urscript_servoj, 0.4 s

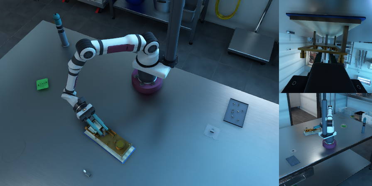R joints 39 69 90 33 104 -13, 398 -38 70, 30 93 -21, -95 31 0, 22. Camera 804 348 1128, -52 -25 -82, -44 90 0
servoj([0.6822, 1.1968, 1.5745, 0.5813, 1.8168, -0.2266])
rq_move(185)

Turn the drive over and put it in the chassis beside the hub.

servoj([0.6964, 1.1865, 1.5727, 0.5612, 1.8301, -0.2239])
